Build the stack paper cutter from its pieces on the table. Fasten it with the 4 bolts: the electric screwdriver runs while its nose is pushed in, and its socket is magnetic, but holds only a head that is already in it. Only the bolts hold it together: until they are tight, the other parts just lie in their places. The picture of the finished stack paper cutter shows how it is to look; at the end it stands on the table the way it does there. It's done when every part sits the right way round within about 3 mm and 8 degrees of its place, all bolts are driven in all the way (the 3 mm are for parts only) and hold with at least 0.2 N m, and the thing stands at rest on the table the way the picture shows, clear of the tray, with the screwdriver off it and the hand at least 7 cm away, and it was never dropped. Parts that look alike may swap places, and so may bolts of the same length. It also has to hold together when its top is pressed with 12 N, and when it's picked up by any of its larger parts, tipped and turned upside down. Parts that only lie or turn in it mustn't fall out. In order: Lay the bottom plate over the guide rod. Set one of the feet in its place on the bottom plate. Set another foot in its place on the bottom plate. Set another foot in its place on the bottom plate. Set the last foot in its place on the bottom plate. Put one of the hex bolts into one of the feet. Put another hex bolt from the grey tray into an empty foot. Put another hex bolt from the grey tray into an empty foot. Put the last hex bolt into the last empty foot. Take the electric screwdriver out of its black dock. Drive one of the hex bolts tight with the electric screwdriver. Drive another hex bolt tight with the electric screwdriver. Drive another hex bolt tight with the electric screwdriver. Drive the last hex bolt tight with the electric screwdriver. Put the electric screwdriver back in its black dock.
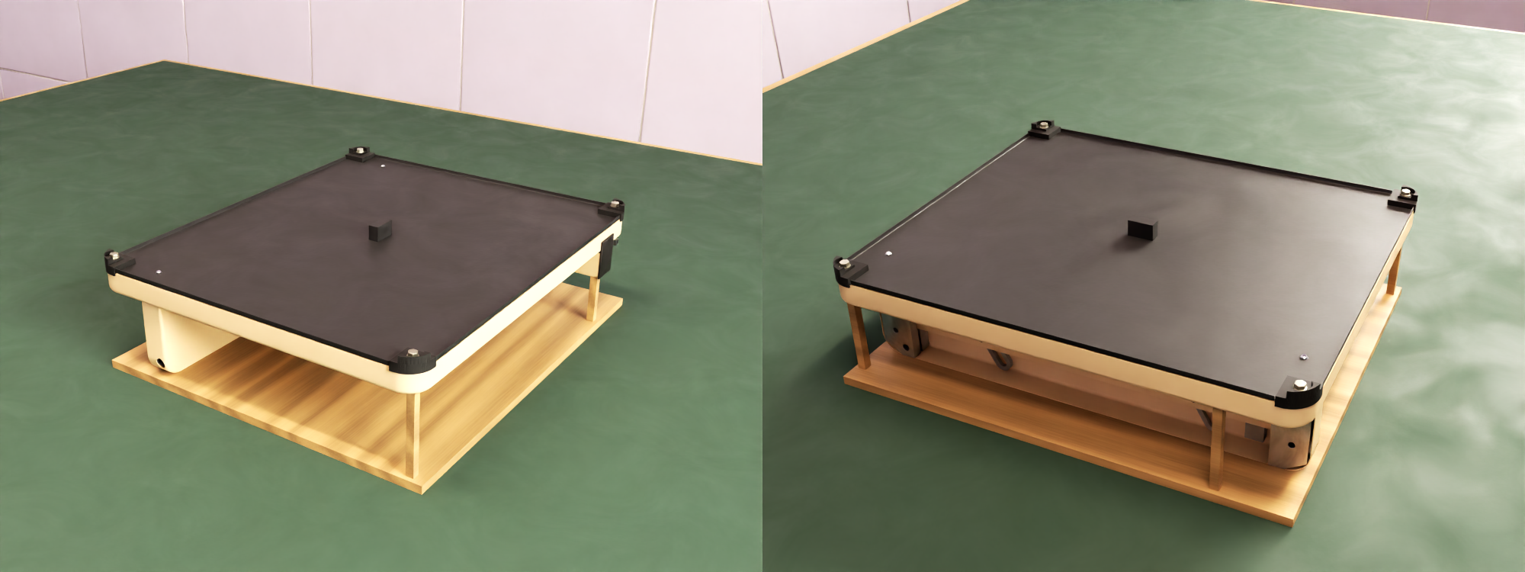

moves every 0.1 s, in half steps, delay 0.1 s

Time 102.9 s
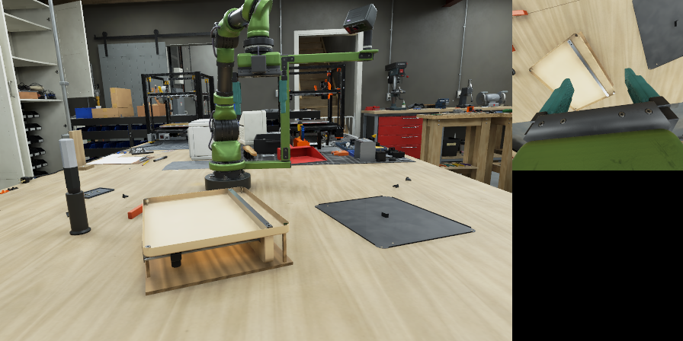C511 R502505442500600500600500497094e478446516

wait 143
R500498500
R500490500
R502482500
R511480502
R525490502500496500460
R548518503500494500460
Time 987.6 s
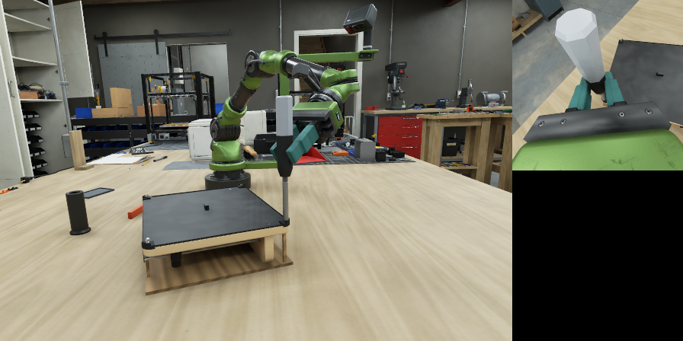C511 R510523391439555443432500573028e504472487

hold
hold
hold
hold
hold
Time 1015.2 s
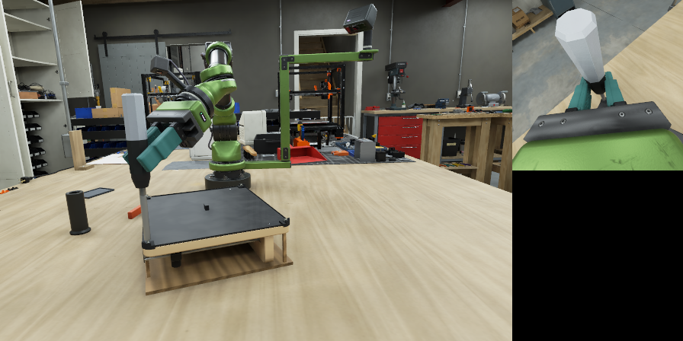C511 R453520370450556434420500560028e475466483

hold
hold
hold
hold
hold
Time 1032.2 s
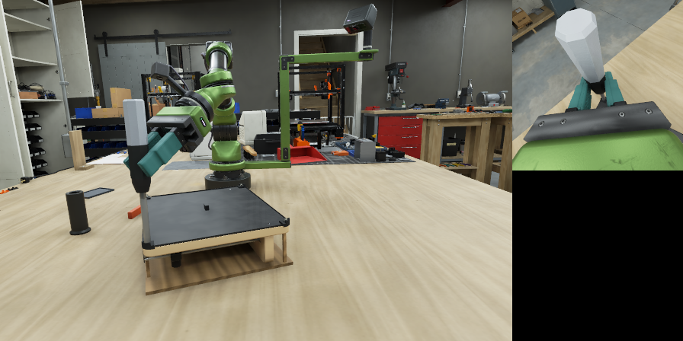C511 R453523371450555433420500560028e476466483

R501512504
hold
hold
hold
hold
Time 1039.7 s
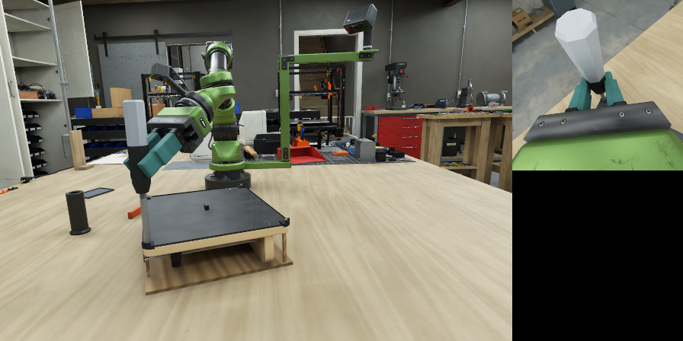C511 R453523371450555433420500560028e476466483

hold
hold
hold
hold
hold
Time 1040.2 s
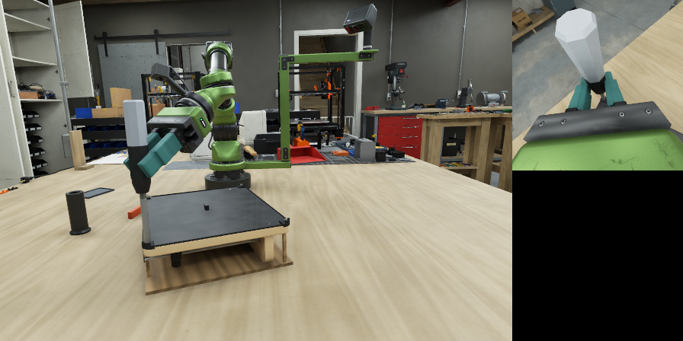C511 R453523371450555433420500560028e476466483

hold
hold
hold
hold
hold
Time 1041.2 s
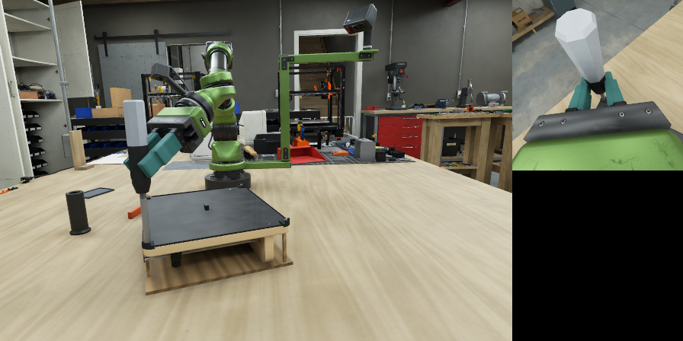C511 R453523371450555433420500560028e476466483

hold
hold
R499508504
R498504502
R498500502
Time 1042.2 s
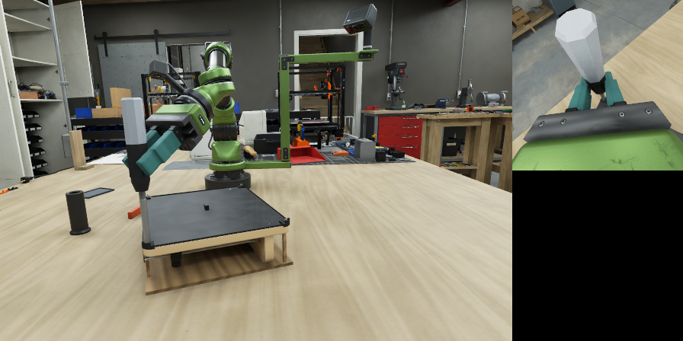C511 R453522370451556434420500560028e475466483

R498476502
R495462505500502500500
R488454509500504500500
R473452525500510500500
R455456543498516500500
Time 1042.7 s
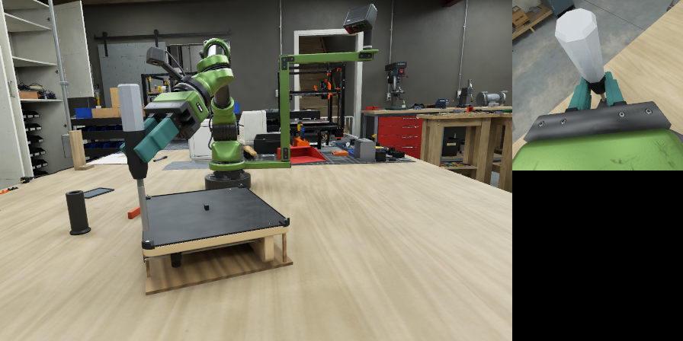C511 R452516371450557435421500561028e474465484

R440458559498522500500
R433460567500524500500
R430468570500526500500
R432478571500526502500
R428490572500526502500
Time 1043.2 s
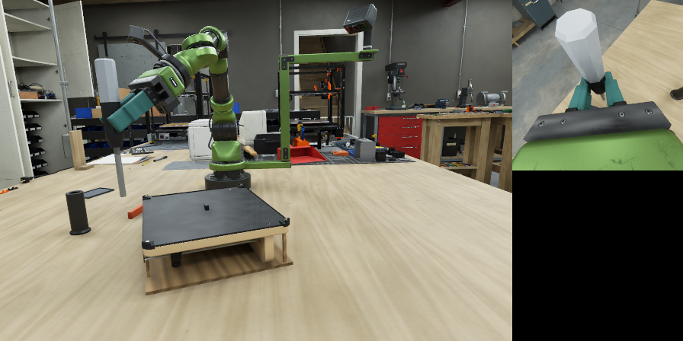C511 R435505388437557446435501576028e472455496

R424498573500526500500
R423500575500528500500
R423498577500528500500
R425498575500526500500
R425500575502526500500
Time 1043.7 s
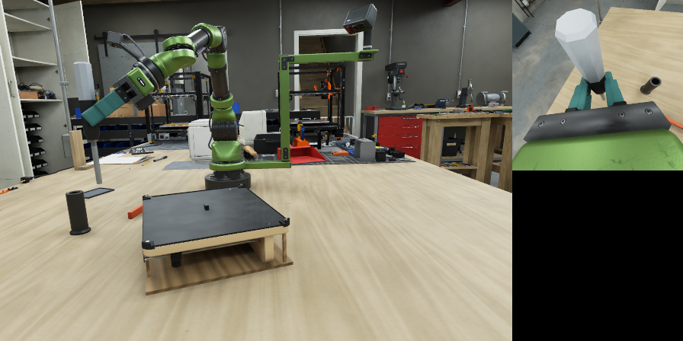C511 R415504408426557463456500590028e469451504

R427504574500526500500
R427510576500526500500
R431518575500526502500
R437526572500526502500
R442532569500524500500
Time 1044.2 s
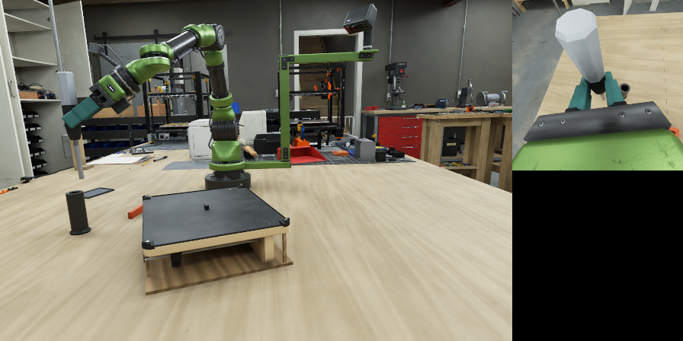C511 R397507426420557480476500597028e467449508

R445534566500522500500
R460526548500518500500
R474514531500512500500
R489506513
hold
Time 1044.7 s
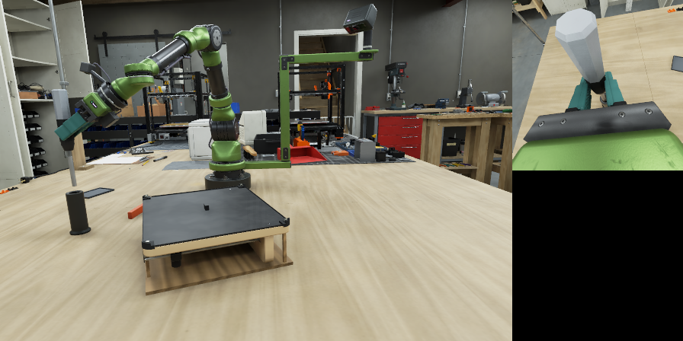C511 R385514441418557495494500600028e464450507

hold
R500498500
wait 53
R500504500
R500512500
R500528500
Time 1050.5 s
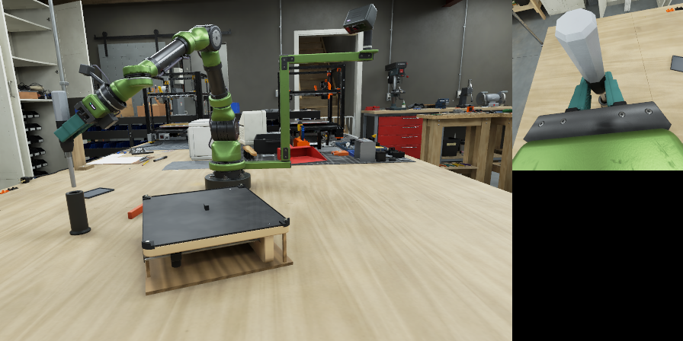C511 R384515441418557494494501600028e464450507

R500542500
R500558500
R502570502
R502570502
R504566499
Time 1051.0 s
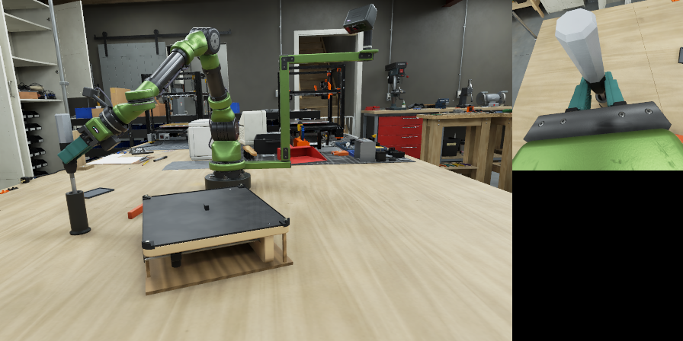C511 R384531441418557495494500600028e463454499

R502554500
R502542500
R500528498
R500516498
R498508500
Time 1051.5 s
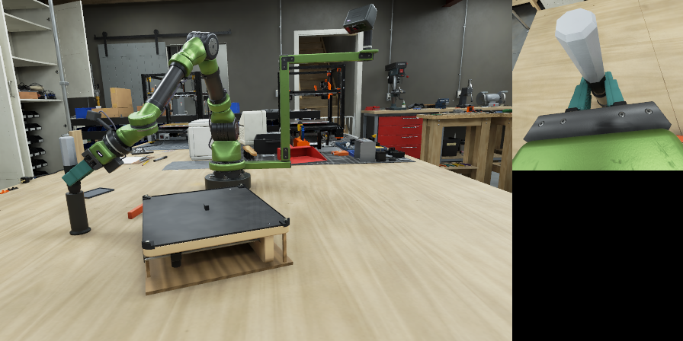C511 R385541441418557495494500600028e463457494

R500504500
R500502500502500500500
hold
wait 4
R500502500500500500526
hold
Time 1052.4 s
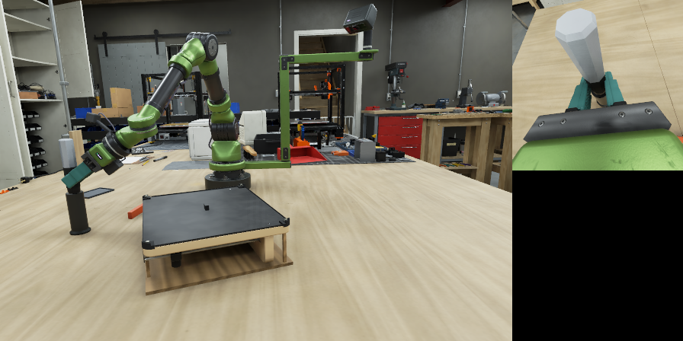C511 R384542441418557495494500600028e463458493

hold
hold
R500500500
hold
R504498501
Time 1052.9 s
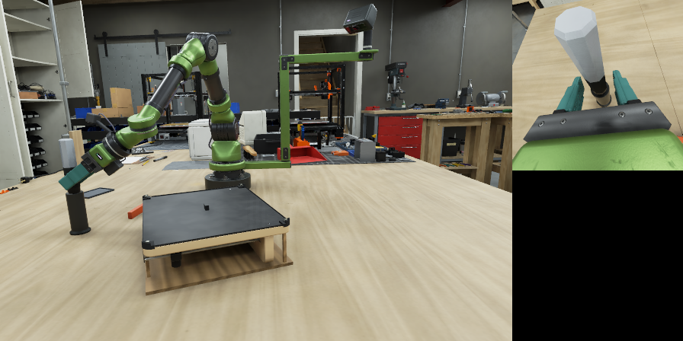C511 R384542441418557495494500600054e463458493

R513492501
R525482500
R541472501
R553466500
R556462502
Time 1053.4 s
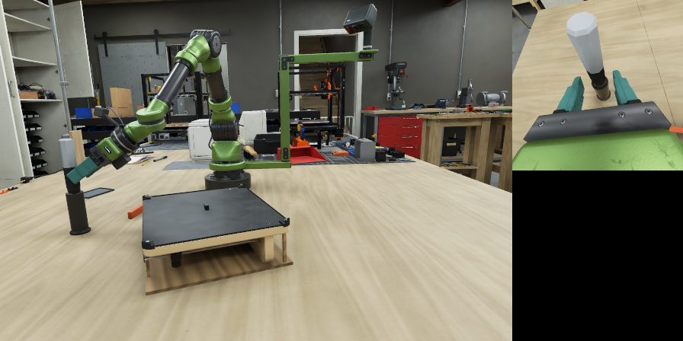C511 R393537441418557495493500600054e466454498

R548460501
R529456502
R513458501
R504476501
hold
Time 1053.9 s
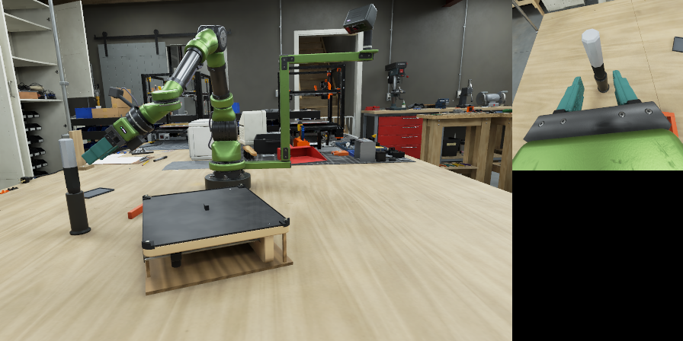C511 R400527441418557495494500600054e469450505

hold
hold
hold
hold
hold
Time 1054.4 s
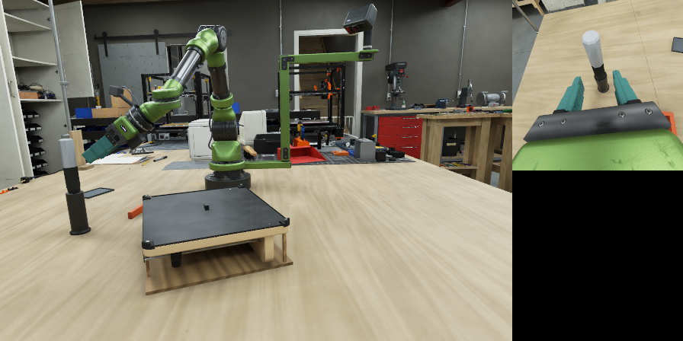C511 R400527441418557495494500600054e469451505

hold
hold
hold
hold
hold
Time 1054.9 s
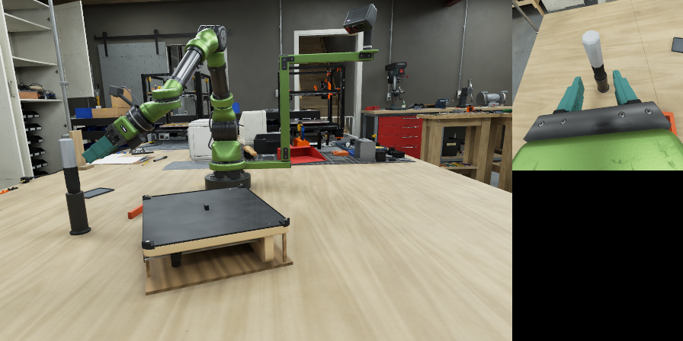C511 R400527441418557495494500600054e469451505

done
